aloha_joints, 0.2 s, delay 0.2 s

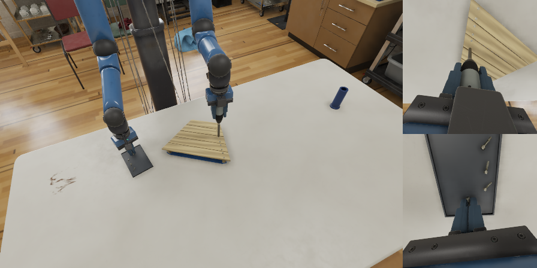R joints 10 0 74 0 -74 152, 408 -271 15, 0 0 -100, 31 -95 0, 5. L joints -13 15 86 0 -102 0, 517 118 188, 0 0 -100, -22 -98 0, 33. Torso joints 821. Base. Camera 1102 -160 832, -61 20 -76, 38 92 -6
[-0.221, 0.263, 1.506, -0.001, -1.772, 0.002, 0.35, 0.167, 0.003, 1.283, -0.003, -1.286, 2.658, 0.06, 0.821, 0.000, 0.000, 0.000]

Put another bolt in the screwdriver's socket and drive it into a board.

[-0.222, 0.264, 1.508, -0.002, -1.777, 0.002, 0.00, 0.166, 0.001, 1.283, -0.003, -1.283, 2.658, 0.00, 0.821, 0.000, 0.000, 0.000]
